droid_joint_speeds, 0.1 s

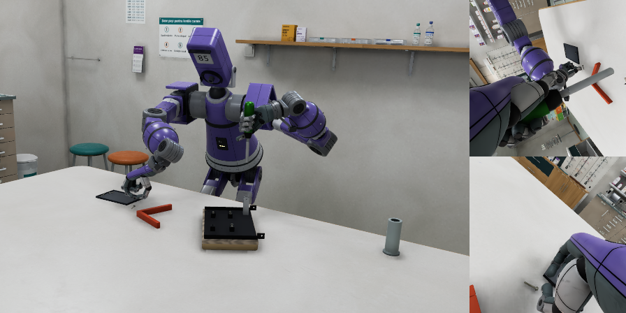R joints 118 -2 -98 43 59 -108 129, 639 -95 789, 1 -10 -99, 7 -99 10, 4, tips 17 33 107, 18 61 108, 6 43 74, -10 40 66. L joints 74 65 -9 108 109 -61 -107, 566 258 1052, 91 -22 -34, 27 96 10, 0, tips 66 -95 79, 21 -31 72, 5 -28 60, -10 -25 54. Torso joints 298. Base. Camera 2004 725 1324, -92 -31 -23, -33 94 4

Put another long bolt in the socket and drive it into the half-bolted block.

[0.00, 0.00, 0.00, 0.00, 0.00, 0.00, 0.00, 0.96, 0.000, 0.000, 0.000, 0.000, 0.000, 0.000, 0.000, 0.000, 0.000, 0.000, 0.000, 0.000, 0.00, 0.00, 0.00, 0.00, 0.00, 0.00, 0.00, 1.00, 0.000, 0.000, 0.000, 0.000, 0.000, 0.000, 0.000, 0.000, 0.000, 0.000, 0.000, 0.000, 0.000, 0.000, 0.000, 0.00]
